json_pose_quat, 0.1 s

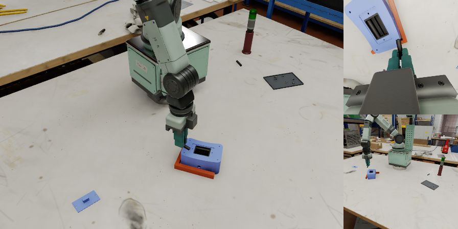R 349 -231 116, 2 1 -100, 37 -93 0, 9. Camera 874 -688 816, -59 48 -65, 63 78 0
{"arm": {"position": [0.349, -0.231, 0.116], "rotation": [0.004, -0.982, -0.187, -0.009], "gripper": 0.009}}

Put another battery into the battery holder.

{"arm": {"position": [0.365, -0.204, 0.108], "rotation": [0.001, -0.965, -0.262, -0.005], "gripper": 0.000}}
